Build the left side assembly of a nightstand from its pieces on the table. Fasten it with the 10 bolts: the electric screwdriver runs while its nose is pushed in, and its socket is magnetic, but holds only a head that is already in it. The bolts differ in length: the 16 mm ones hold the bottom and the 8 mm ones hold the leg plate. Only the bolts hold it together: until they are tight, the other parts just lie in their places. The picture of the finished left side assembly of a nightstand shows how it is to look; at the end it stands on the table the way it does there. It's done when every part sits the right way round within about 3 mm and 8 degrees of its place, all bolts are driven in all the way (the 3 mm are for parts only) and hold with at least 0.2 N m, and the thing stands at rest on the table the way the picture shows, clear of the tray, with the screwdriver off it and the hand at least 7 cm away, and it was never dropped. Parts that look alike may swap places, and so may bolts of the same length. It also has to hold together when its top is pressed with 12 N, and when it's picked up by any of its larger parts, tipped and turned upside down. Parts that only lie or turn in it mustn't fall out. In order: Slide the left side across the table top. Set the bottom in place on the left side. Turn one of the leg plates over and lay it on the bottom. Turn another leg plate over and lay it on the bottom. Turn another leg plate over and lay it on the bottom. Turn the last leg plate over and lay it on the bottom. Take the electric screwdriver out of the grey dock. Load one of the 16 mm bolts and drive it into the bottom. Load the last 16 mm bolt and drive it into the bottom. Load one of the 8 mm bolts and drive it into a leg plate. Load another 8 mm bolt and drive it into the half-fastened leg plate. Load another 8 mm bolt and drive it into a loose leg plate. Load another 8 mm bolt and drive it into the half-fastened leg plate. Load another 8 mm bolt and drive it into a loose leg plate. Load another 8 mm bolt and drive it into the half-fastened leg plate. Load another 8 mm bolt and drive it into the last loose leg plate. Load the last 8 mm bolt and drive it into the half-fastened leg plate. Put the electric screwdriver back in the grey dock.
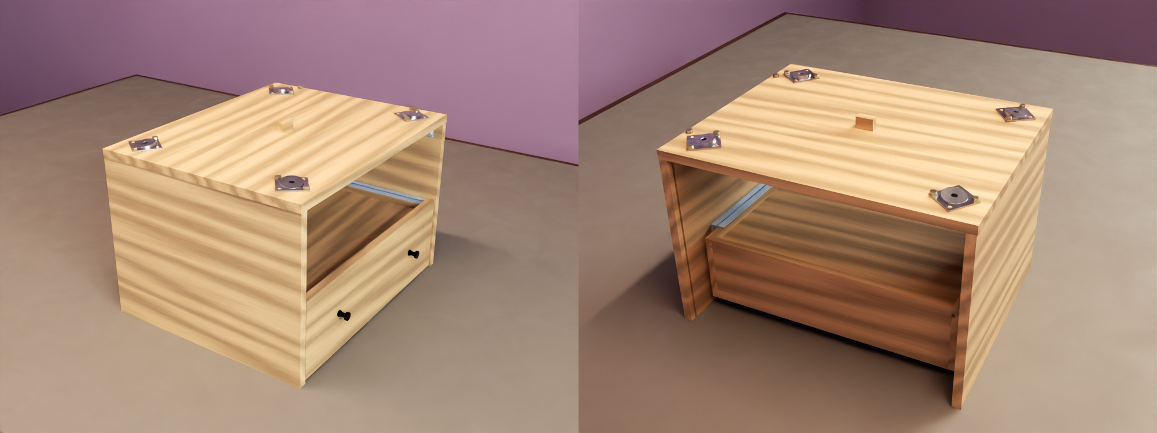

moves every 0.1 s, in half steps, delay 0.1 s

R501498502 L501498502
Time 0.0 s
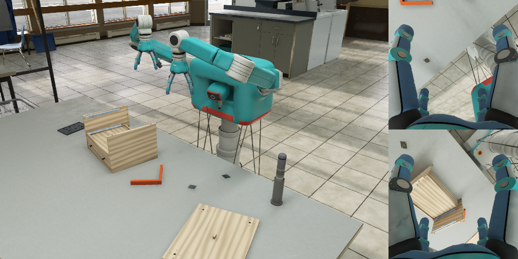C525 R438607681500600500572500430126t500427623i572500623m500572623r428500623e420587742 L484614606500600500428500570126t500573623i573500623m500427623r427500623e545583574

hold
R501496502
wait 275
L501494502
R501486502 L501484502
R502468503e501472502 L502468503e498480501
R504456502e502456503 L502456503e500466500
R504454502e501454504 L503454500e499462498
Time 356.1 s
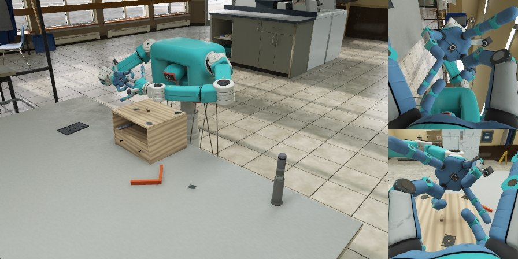C525 R420620648572500431452572450039t500474611i595500610m500526611r404500609e368642752 L422620645429501570450429450039t500526611i596500608m500474612r403500608e533615599

R487500522537504500500 L555504446
R494502519551506502500 L564510435497500500500e559484506
R502506513561508502500 L567514430494500495500
R510508507566514501500 L569518426487500490500
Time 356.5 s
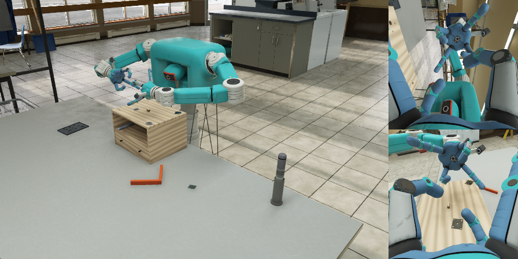C525 R417621652570518431451583472039t500474611i595500610m500526611r404500609e360628757 L434622633428501570450429450039t500526611i596500608m500474612r404500608e544614600

R517514502568518501500 L566524425479502486500
R522512499568522504500 L565526426473502480500
R521512494565528506500 L563530428468502477500
R522512493562532509500 L563534428466502475500
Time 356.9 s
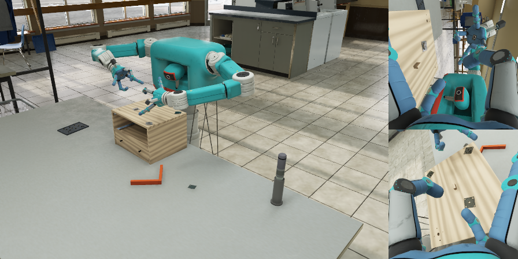C525 R419625653561552440450584521039t500474611i595500610m500526611r404500609e358603751 L448628617430519569443428461039t500526611i596500608m500474612r404500608e554606601

R524514492560536510500 L562534429466504475500
R523516490558538511500 L559536428466504475500
R521518492557540512500 L557538430466504475500
R520520493552544516500 L556542431466504475500e498480501
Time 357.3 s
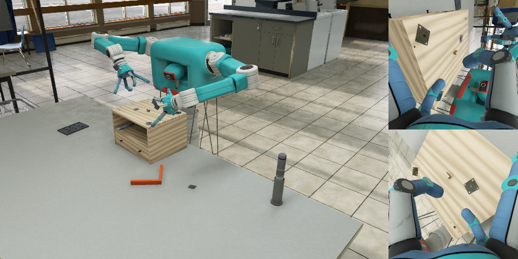C525 R423630651543579457457560567039t500474611i595500610m500526611r404500609e365585737 L462637600437548562429433480039t500526611i596500608m500474612r404500608e558600603

R520520493548546521500 L554542432468504474500
R518522494547548522500 L554544432468504474500
R516524495542548523500 L551548432468506474500
R512524496535542524500 L550550433468506474500
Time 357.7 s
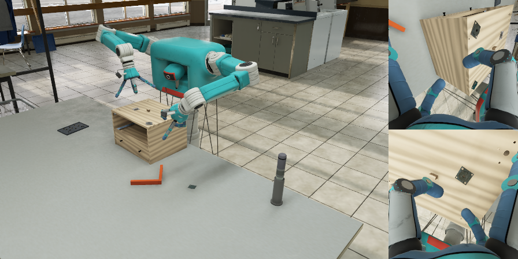C525 R427636650520596480479524595039t500474611i595500610m500526611r404500609e380575722 L474648585450572549417445497039t500526611i596500608m500474612r404500608e557597603

R508520497527534522500 L549550436468506474500
R506516498518524517500 L550554437468506474500
R504510499510514510500 L548558437468506474500
R503504500 L544562439470506473500
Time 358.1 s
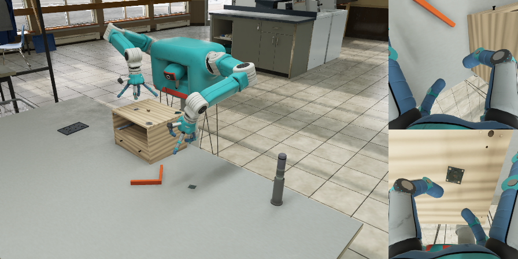C525 R428641649503600497502503600039t500474611i595500610m500526611r404500609e393573712 L484659571466588534409460511039t500526611i596500608m500474612r404500608e554598602

R501498502500502500500 L541564442470506473500
L539570446471506474500
L537572452475506476500
L531570462480506480500e471524494
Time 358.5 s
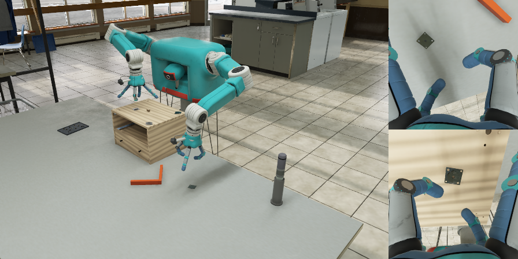C525 R428642649500600500506500600039t500474611i595500610m500526611r404500609e394573711 L494674557486598514404483522039t500526611i596500608m500474612r404500608e549602600

L523560470485504486500
L514542482491502492500
L507526492
L503508498
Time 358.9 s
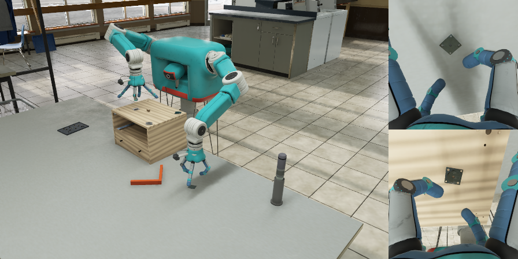C525 R428642649500600500506500600039t500474611i595500610m500526611r404500609e394573711 L500689549500600501404499526039t500526611i596500608m500474612r404500608e543608599

hold
hold
hold
hold
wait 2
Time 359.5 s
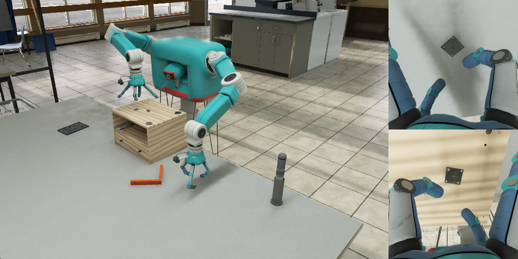C525 R428642649500600500506500600039t500474611i595500610m500526611r404500609e394573711 L500691548500600501404500526039t500526611i596500608m500474612r404500608e543609599

hold
hold
hold
hold
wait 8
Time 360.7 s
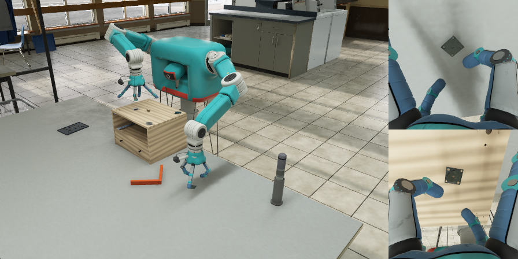C525 R428642649500600500506500600039t500474611i595500610m500526611r404500609e394573711 L500691548500600501404500526039t500526611i596500608m500474612r404500608e543609599

hold
hold
hold
hold
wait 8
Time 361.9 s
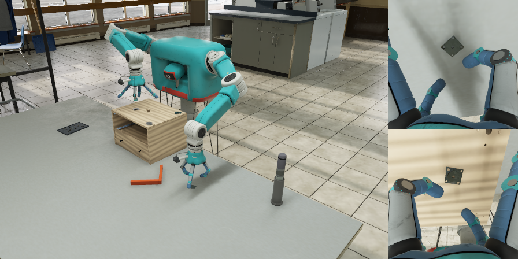C525 R428642649500600500506500600039t500474611i595500610m500526611r404500609e394573711 L500691548500600501404500526039t500526611i596500608m500474612r404500608e543609599

hold
hold
hold
hold
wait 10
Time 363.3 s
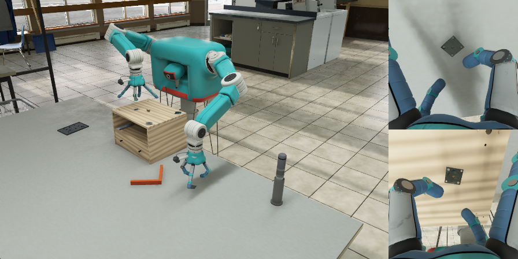C525 R428642649500600500506500600039t500474611i595500610m500526611r404500609e394573711 L500691548500600501404500526039t500526611i596500608m500474612r404500608e543609599

hold
hold
hold
hold
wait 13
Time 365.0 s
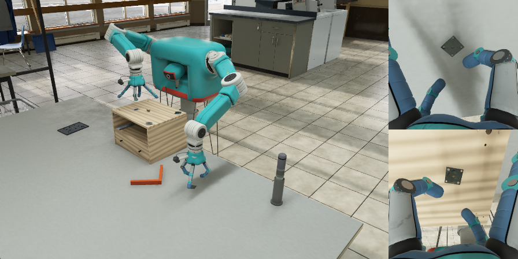C525 R428642649500600500506500600039t500474611i595500610m500526611r404500609e394573711 L500691548500600501404500526039t500526611i596500608m500474612r404500608e543609599

hold
hold
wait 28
R501496502500502500500
R500496500500510500500
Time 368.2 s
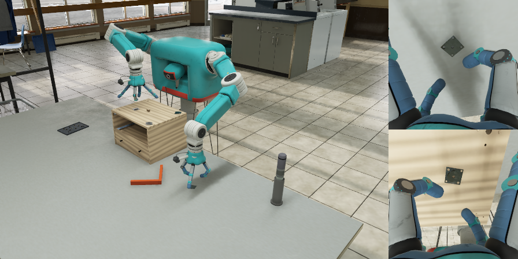C525 R428642649500600500506500600039t500474611i595500610m500526611r404500609e394573711 L500691548500600501404500526039t500526611i596500608m500474612r404500608e543609599

R499500498500528500500
R498508497500546500500
R498516494500568500500
R498520494500584500500
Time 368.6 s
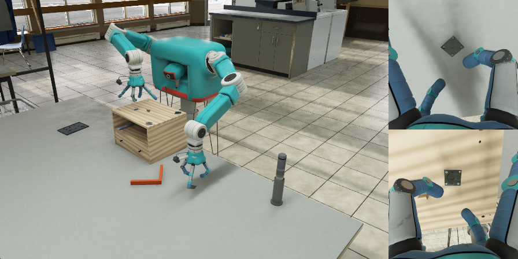C525 R428643649500600500526500597039t500474611i595500610m500526611r404500609e395572711 L500691548500600501404500526039t500526611i596500608m500474612r404500608e543609599

R495520494500584500500
R496518495500574500500
R498514497500552500500e515498494
R499508498500532500500
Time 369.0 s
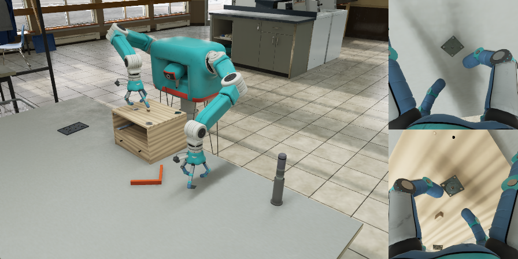C525 R427648647500600500576500565039t500474611i595500610m500526611r404500609e397573710 L500691548500600501404500526039t500526611i596500608m500474612r404500608e543609599

hold
R500496500500504500500
hold
hold
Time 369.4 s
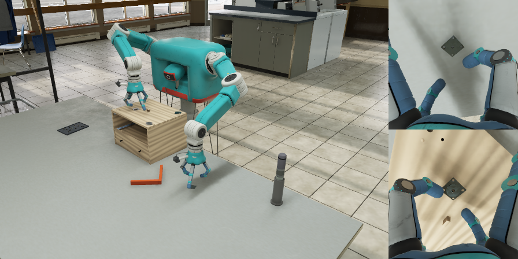C525 R426649647500600500585500553039t500474611i595500610m500526611r404500609e398572709 L500691548500600501404500526039t500526611i596500608m500474612r404500608e543609599

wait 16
Rt500501500m500499500
Rt500502500m500497499
R500494503t500505498i499500500m500493497r502500502
R497490502t500509496i497500502m500486493r504500503
R495488504t500514492i496500503m500480487r505500504
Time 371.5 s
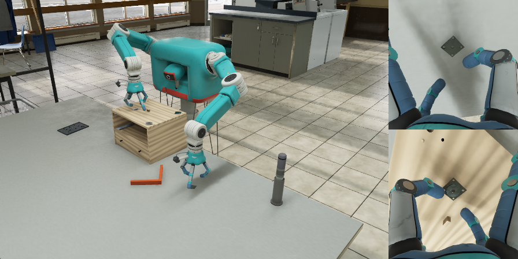C525 R426650646500600500585500553036t500475611i595500610m500525611r404500609e398572709 L500691548500600501404500526039t500526611i596500608m500474612r404500608e543609599

R495490504t500515491i496500503m500479485r505500504
Rt500512494i497500502m500485491r505500504
R501494502t500507499i498500501m500492499r505500504
Rt500491508i510500492m500513511r494500495
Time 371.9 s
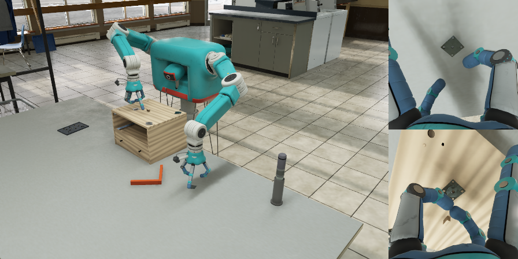C525 R425648647500600500585500553000t500491602i587500616m500504598r409500613e397572710 L500691548500600501404500526039t500526611i596500608m500474612r404500608e543609599

Rt500491508m500513510
Rm500513509
R500502500m500507505
R501508502
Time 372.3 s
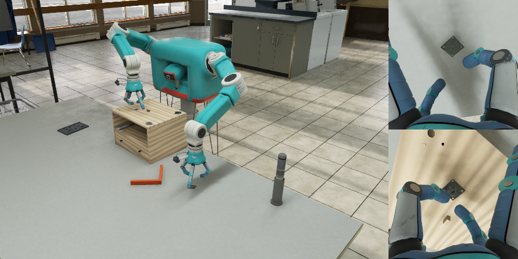C525 R425648647500600500585500553016t500484611i593500612m500514609r405500610e398571710 L500691548500600501404500526039t500526611i596500608m500474612r404500608e543609599

R501514502i503500497
R501518502
R501516502
R501512502i502500498
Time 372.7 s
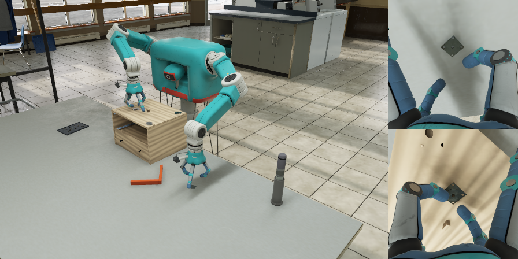C525 R425651647500600500585500553020t500483611i594500611m500517611r404500609e397573709 L500691548500600501404500526039t500526611i596500608m500474612r404500608e543609599

R501508502
R501504502
R501500502i502500498
hold
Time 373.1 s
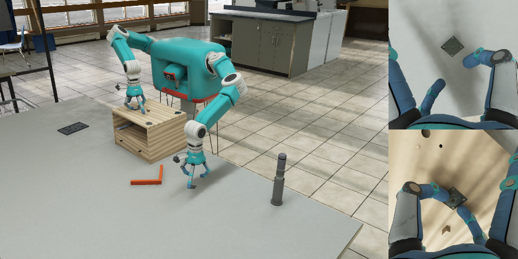C525 R425654647500600500585500553021t500483611i593500611m500517611r404500609e397575709 L500691548500600501404500526039t500526611i596500608m500474612r404500608e543609599

hold
Ri502500498
hold
Ri502500498
Ri504500496
hold
R501498502
hold
R501498502
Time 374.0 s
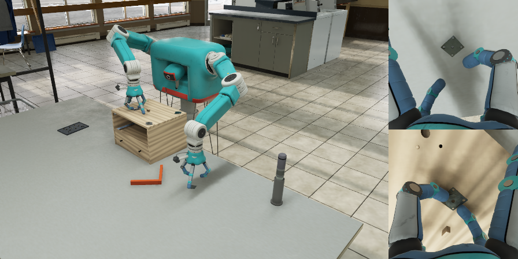C525 R425655647500600500585500553021t500483611i592500612m500517611r404500609e397575709 L500691548500600501404500526039t500526611i596500608m500474612r404500608e543609599

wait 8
R501498502
hold
R501498502
hold
hold
hold
hold
Re497506500
hold
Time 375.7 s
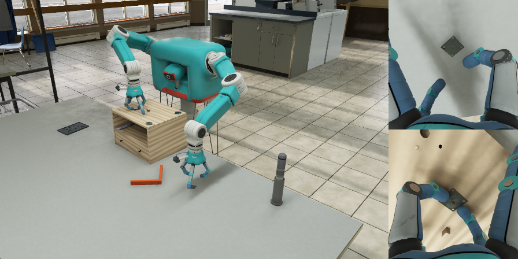C525 R425655647500600500585500553020t500483611i592500612m500517611r404500609e397575709 L500691548500600501404500526039t500526611i596500608m500474612r404500608e543609599

Rt500502500m500498500
Rt500502499i503500497m500497499r502500501
Ri501500499m500497498r504500503
Rt500502499i501500500m500497499r505500504
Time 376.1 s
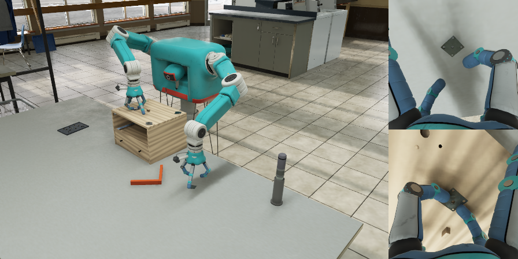C525 R425655647500600500585500553017t500485611i592500612m500515611r406500610e397576709 L500691548500600501404500526039t500526611i596500608m500474612r404500608e543609599

hold
Ri500500499m500498499r504500503
Ri498500501m500497499r504500503
Rt500502499i496500503r504500503
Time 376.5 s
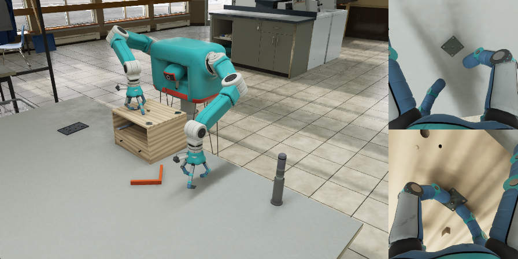C525 R425655647500600500585500553016t500485611i591500613m500515611r409500613e397576709 L500691548500600501404500526039t500526611i596500608m500474612r404500608e543609599

hold
Ri497500502
hold
Rm500497498
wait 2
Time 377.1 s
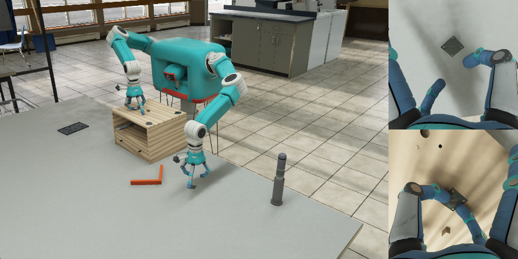C525 R425655647500600500585500553016t500485611i588500615m500515611r411500614e397576709 L500691548500600501404500526039t500526611i596500608m500474612r404500608e543609599

hold
R501494502
R501488502
R501482502
R501480502i499500501
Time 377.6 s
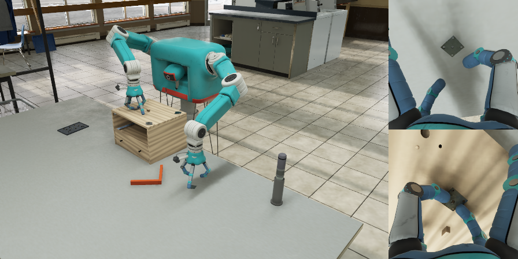C525 R425654647500600500585500553016t500485611i587500615m500515611r412500615e397575709 L500691548500600501404500526039t500526611i596500608m500474612r404500608e543609599

R501484502
hold
hold
hold
